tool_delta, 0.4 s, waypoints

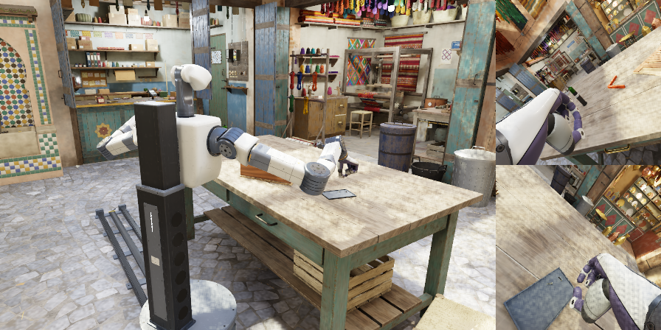R 461 518 1539, 5 100 6, 78 -8 62, 1, tips 17 35 106, 18 59 108, 6 43 74, -10 40 66, -21 39 59. L -403 357 2016, 29 91 31, -63 42 -65, 0, tips 17 -41 106, 20 -50 107, 7 -44 64, -11 -43 57, -21 -41 52. Base. Camera 609, 0 28 96, 100 1 0

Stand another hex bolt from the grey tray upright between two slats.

R535511526497502455499t500500500i500500500m500500500r500500500l500500500 Lt501497498i500503498m500500500r500500500l501501501
